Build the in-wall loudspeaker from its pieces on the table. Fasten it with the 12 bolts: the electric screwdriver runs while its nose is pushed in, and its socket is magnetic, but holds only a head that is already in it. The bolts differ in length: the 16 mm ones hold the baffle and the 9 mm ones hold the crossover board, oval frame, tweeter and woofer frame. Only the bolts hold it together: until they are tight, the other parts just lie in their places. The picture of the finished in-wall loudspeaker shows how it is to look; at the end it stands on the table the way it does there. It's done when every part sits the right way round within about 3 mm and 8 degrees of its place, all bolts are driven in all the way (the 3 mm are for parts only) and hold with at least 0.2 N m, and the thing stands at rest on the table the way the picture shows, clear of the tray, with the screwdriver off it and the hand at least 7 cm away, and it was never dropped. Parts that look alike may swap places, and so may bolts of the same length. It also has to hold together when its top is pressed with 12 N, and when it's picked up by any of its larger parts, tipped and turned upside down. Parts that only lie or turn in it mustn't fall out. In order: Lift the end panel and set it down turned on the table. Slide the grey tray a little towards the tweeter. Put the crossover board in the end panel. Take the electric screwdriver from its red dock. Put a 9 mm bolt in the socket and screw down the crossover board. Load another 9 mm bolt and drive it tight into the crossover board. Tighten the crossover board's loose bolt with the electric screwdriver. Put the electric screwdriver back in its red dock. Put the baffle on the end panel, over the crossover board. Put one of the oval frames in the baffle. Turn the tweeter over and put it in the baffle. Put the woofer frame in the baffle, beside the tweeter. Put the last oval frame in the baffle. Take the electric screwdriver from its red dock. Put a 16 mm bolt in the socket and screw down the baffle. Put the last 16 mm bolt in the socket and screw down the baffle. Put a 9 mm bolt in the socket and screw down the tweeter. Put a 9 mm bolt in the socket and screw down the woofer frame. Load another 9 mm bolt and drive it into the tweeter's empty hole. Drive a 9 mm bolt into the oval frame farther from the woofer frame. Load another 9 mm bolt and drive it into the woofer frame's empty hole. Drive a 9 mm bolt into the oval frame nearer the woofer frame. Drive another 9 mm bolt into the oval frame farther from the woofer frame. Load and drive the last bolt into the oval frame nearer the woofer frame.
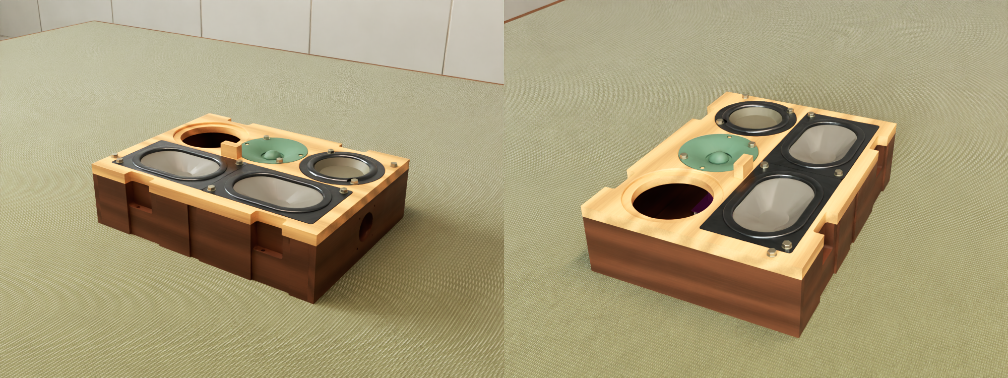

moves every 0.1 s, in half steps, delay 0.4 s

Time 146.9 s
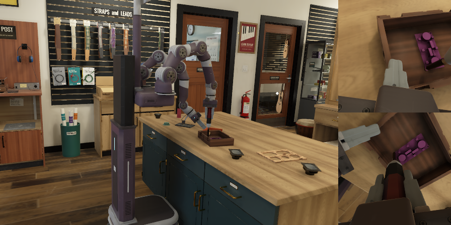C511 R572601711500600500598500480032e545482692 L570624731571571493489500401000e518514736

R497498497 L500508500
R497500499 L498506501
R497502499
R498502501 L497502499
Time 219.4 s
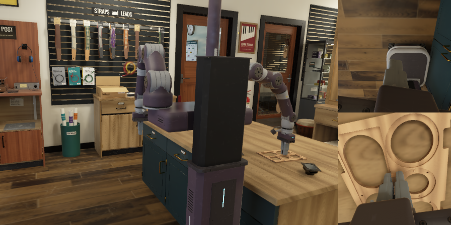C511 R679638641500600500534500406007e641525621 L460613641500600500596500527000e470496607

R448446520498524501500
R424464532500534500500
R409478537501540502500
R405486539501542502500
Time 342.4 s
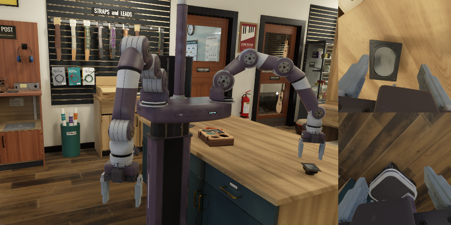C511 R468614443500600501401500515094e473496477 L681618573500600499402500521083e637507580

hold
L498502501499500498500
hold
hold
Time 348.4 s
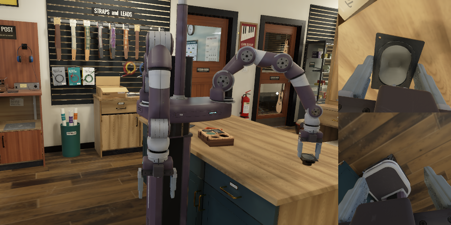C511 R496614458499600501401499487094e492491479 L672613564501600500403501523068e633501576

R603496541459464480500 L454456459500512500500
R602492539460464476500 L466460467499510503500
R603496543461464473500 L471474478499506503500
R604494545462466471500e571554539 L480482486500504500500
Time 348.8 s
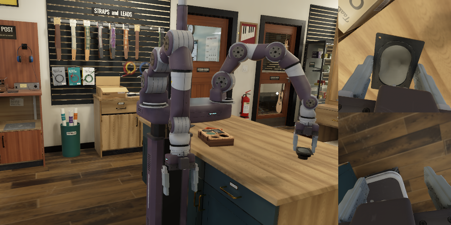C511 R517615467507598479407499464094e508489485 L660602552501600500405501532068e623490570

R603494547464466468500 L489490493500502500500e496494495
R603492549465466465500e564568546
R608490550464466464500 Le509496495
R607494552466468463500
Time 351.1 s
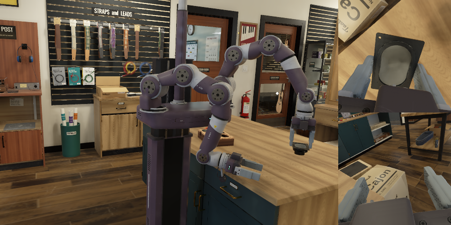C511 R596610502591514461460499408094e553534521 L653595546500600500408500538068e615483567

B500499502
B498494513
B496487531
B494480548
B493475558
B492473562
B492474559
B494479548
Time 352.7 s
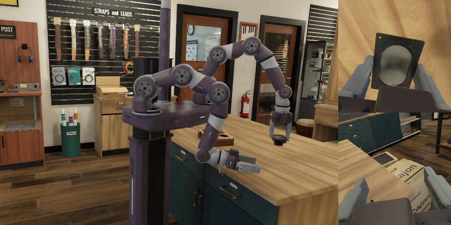C511 R599610522598514488487499401094e552534528 L642595580500600500401500511068e599483589

B493492547
B495495530
B498498515
B498499516
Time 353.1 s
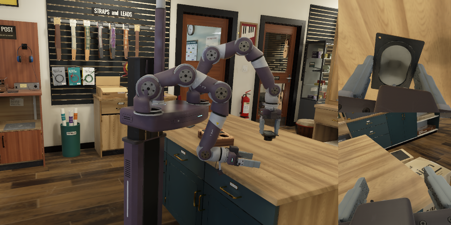C511 R601610536599514501501499400094e554534536 L636595598501600500400501497068e591482604

B496499531
B494498548
B492498559
B492498562
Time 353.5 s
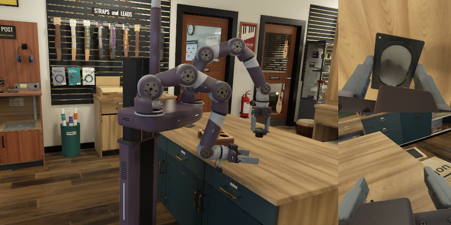C511 R601610547598514513513499401094e555534541 L628595614500600500401500485068e585483612

B492499556
B494499544
B497499527
B499500514
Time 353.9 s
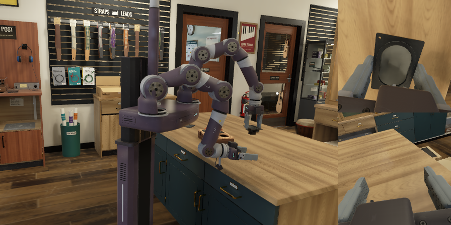C511 R602610561596514525525499403094e557534550 L621595631500600500404500473068e578483624

B499502518
B499503533
B499504550
B498506559
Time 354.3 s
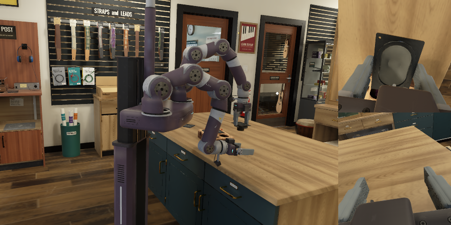C511 R601610577592514537537499407094e558534559 L611595648501600500408500461068e570483635

B498506561
B498505556
B499504544
B499502526
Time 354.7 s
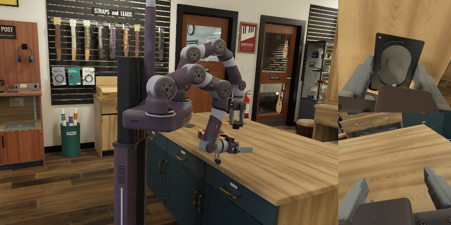C511 R602610585589514543544499410094e560534566 L606595656500600500411500455068e564483643

B500501513
B502503518
B505506535
B506508552
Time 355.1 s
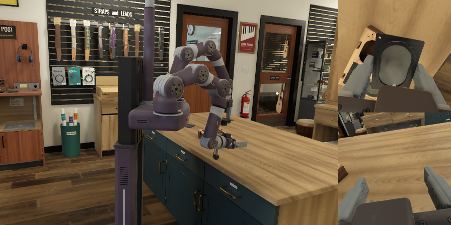C511 R599610608580514558559499419094e561534580 L590595679501600500420500439068e553483657

B507509560
B507510562
B506509555
B505506542
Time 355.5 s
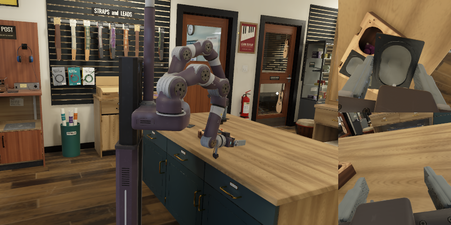C511 R598610615576514564564499423094e562534586 L585595686500600500425501434068e549483662

B503503523
B503502513
B507503520
B514506538
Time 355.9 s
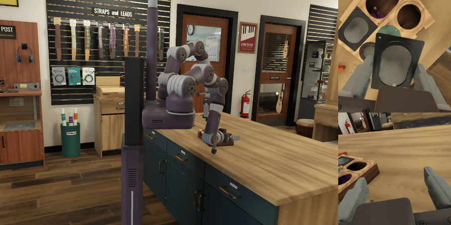C511 R594610638564514576576499436094e564534602 L569595706501600500437500422068e538483675

B520508553
B523510561
B523510561
B520509555
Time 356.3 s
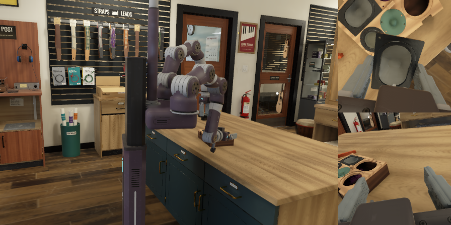C511 R592610644560514579580499440094e565534608 L564595710500600500441501419068e534483679

B515506541
B508503523
hold
hold
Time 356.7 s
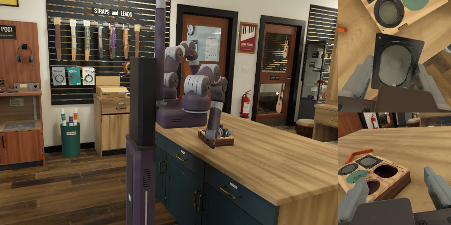C511 R590610667545514588589499455094e568534625 L550595727500600500456500410068e527483691

hold
hold
hold
hold
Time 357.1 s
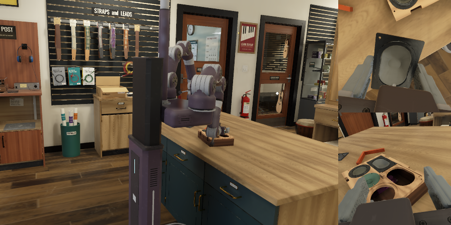C511 R587610677538514591592499462094e569534633 L543595733500600500463500407068e522482695

hold
hold
hold
hold
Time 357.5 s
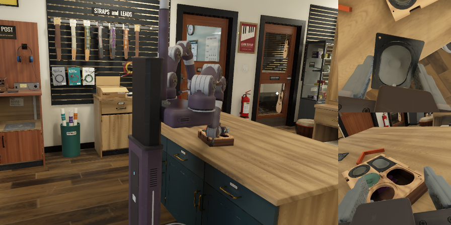C511 R587610676538514591592499462094e569534633 L543595733500600500463500407068e523483695

L502496495
L514492487500504500500
L532488476500510500500
L550484466500514500500
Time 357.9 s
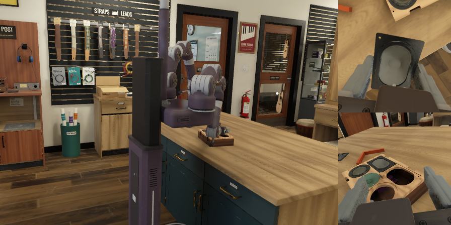C511 R587610676538514591592499462094e569534633 L543595733500600500463500407068e523483695

L562482460500518500500
L574480451500520500500
L582478444499524498500
L586476441499524498500
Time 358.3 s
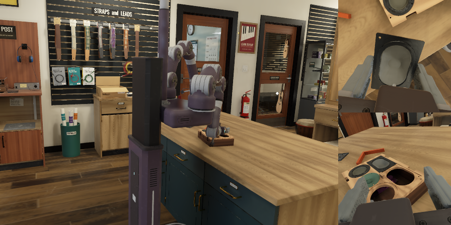C511 R587610676538514591592499462094e569534633 L547594730500600500459500409068e524482693

L586476441499524498500
L588476442499522498500
L588478442499522498500
L584476444499520498500
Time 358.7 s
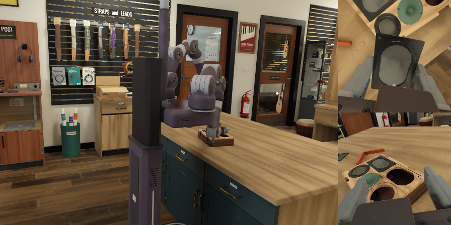C511 R587610676538514591592499462094e569534633 L563591720500600500445500416068e532481687

L579478446500518500500
L567480454500516500500
L554484460499512498500
L541486471499508498500
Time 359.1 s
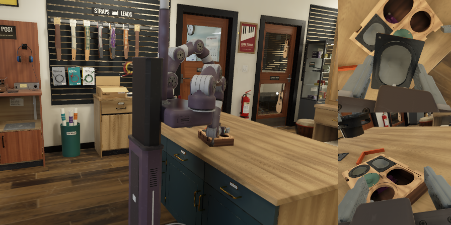C511 R587610676538514591592499462094e569534633 L582586709500600501433500426068e540481680

L527490480
L513492489500502500500
hold
L499496496
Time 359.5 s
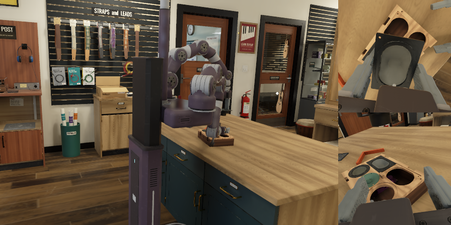C511 R587610676538514591592499462094e569534633 L595583700500600500426500433068e546482675

hold
hold
L499496498
hold
hold
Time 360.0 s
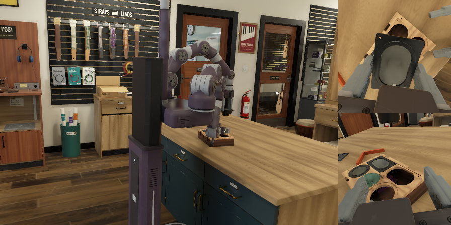C511 R587610676538514591592499462094e569534633 L598583698500600500425500434068e548483674

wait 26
L499496498502498499500
L499500498502492499500
L499502496500482500500
L499506496500472500500
L499508496500466500500
L497512497500460500500
L497512497500454500500
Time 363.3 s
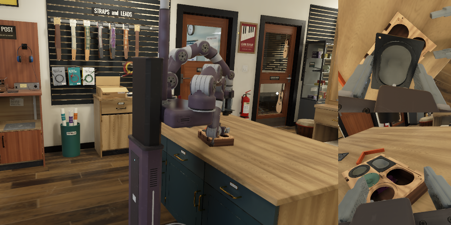C511 R587610676538514591592499462094e569534633 L598583698500600501426501433068e548483673

L499514496500452500500
L499512498500454500500
L499514498500454500500
L499512498499452498500
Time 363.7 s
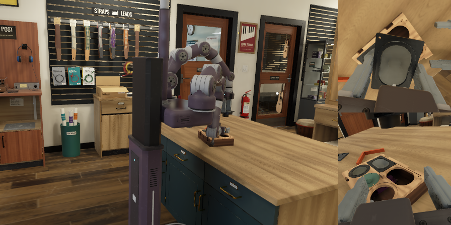C511 R587610676538514591592499462094e569534633 L598585698500600501441500419068e549484674

L499512496500452500500
L497512497500454500500
L497514497502454499500
L497514497502454499500
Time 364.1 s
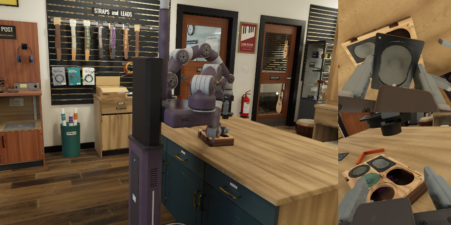C511 R587610676538514591592499462094e569534633 L598589698500600500476500403068e551486675

L499512496500452500500
L499512498500452500500
L499512498500454500500
L497514497500454500500
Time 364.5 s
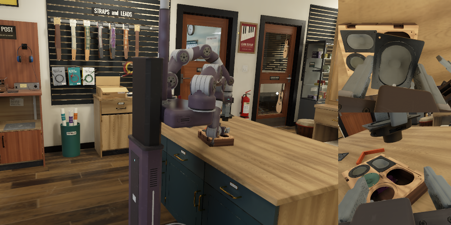C511 R587610676538514591592499462094e569534633 L597593698500600501511501401068e552488675

L497512497500452500500
L497512497500452500500
L499514496500452500500
L499514496500452500500
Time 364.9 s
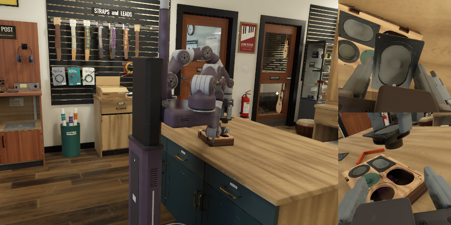C511 R587610676538514591592499462094e569534633 L597596698500600501544501410068e553490676

L499514498500454500500
L499512498500454500500
L497512499500452500500
L499512496502452499500
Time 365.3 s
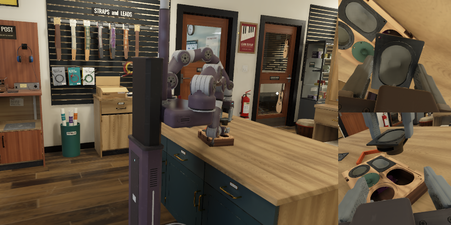C511 R587610676538514591592499462094e569534633 L597599698500600500569501428068e554493676

L499514496502454499500
L499514496500454500500
L497514497500452500500
L499514498500452500500
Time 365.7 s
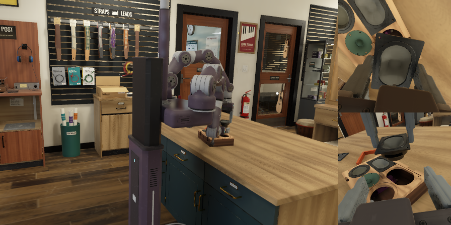C511 R587610676538514591592499462094e569534633 L597604698499600500592501460068e555495677

L499516498499454498500
L499524498499460498500
L497542497500472500500
L499552498502486499500
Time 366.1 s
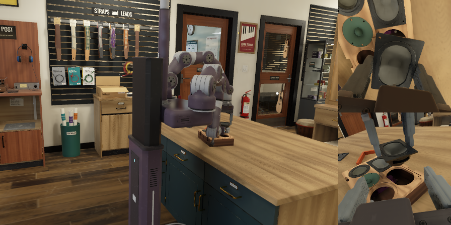C511 R587610676538514591592499462094e569534633 L597607698499600500600501493068e556498677

L499546496
L499530496
hold
L497500499500500500500
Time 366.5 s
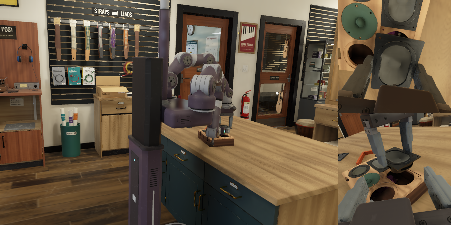C511 R587610676538514591592499462094e569534633 L597614698500600499598500522068e558502678

hold
L499496498
hold
hold
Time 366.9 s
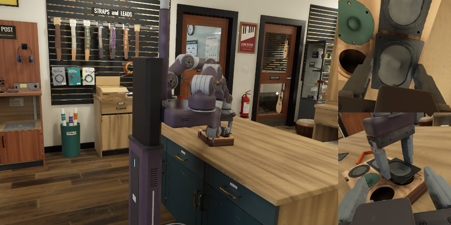C511 R587610676538514591592499462094e569534633 L597622697500600500597500524068e560508679

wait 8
L499498496
L499502496
L499504498
L499504498500498500500
L499502498
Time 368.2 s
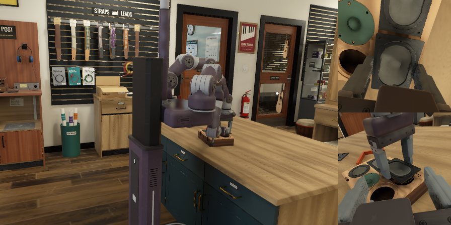C511 R587610676538514591592499462094e569534633 L597622698500600500597500524068e560508679

hold
hold
hold
hold
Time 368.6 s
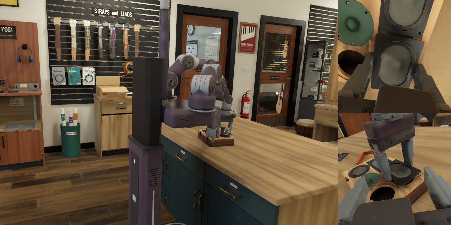C511 R587610676538514591592499462094e569534633 L597623697500600500597500525068e560509679

hold
hold
hold
hold
L497498497
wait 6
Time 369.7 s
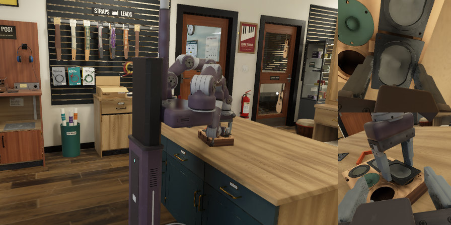C511 R587610676538514591592499462094e569534633 L597623697500600500597500525068e560509679

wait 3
L499500498
L499504498
L499506498
L499506498
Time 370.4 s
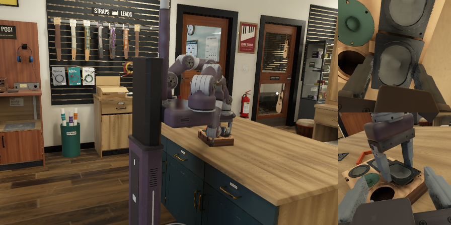C511 R587610676538514591592499462094e569534633 L597624697500600500597500525068e560510679

hold
L499498498
hold
hold
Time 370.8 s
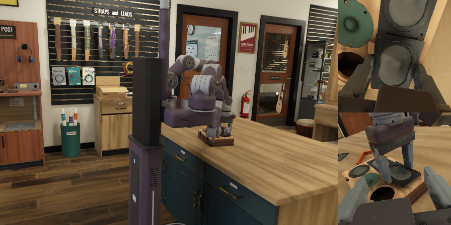C511 R587610676538514591592499462094e569534633 L597625697500600500597500525068e561511680

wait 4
L499498496500502500514
L499498496500502500504
L499498498500500500494
hold
L497498499500500500496
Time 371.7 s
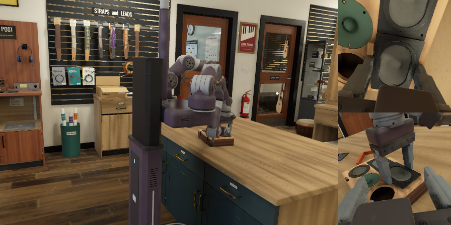C511 R587610676538514591592499462094e569534633 L597626697500600500597500525073e561512680

hold
hold
L499498498
hold
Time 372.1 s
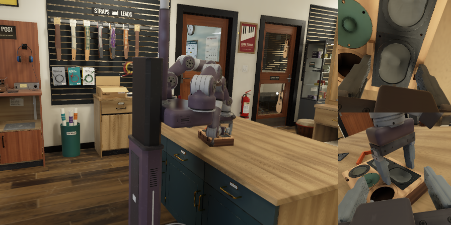C511 R587610676538514591592499462094e569534633 L597626697500600500597500524076e561512680

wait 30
R499498498500500500493
R506496487494502502500 L499488498
R516492471487506505493 L499472498
R527486455478510510500 L499456498
R535482442470514512493 L499448496
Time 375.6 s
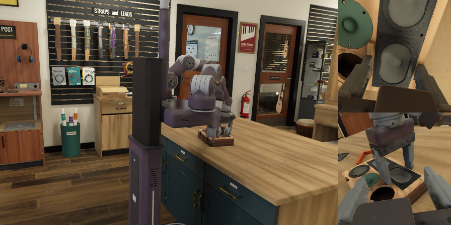C511 R587610676538514591592499462094e569534633 L597626697500600500597500524072e561512680

R543478428463518517500 L499452498
R548476418458520521493 L499464498
R550474411456522526500 L499478498
R549474409457524528493
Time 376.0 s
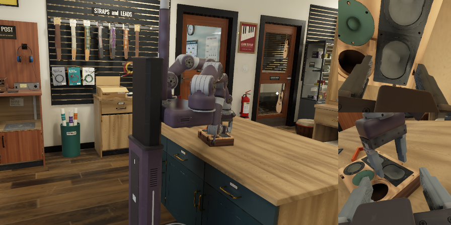C511 R589609673540521589591499459080e572528632 L597622697500600500597500524072e560508679

R549474409457526529500
R549474409457526529500
R545472409460526533500
R544470407463526534500
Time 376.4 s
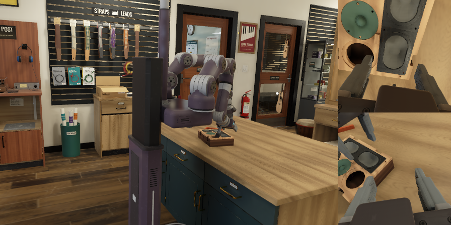C511 R600604655546553571585498447066e579506623 L597614697500600500597500524072e558502678

R542470407464528536500
R542470412466528537503
R535470424473524532500
R530474435479520524496e518476466
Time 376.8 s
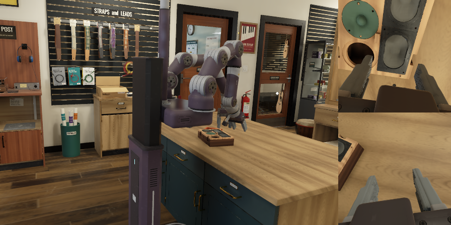C511 R609599636542579544574498433059e582484608 L597614697500600500597500524072e558502678

R527478444486516520500 Le499504498
R529478443487516519500
R534474433488520521500
R541468423487524519500
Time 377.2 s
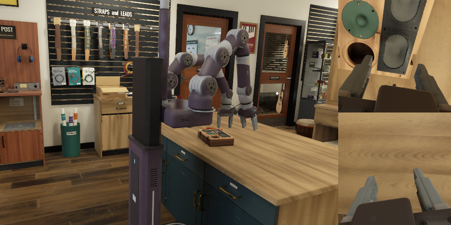C511 R617594620527594521562499422062e583473594 L597614697500600500597500524072e558502678

R539470428489522518500
R532474440493518515500
R524480458494512513500
R515486470494508508500
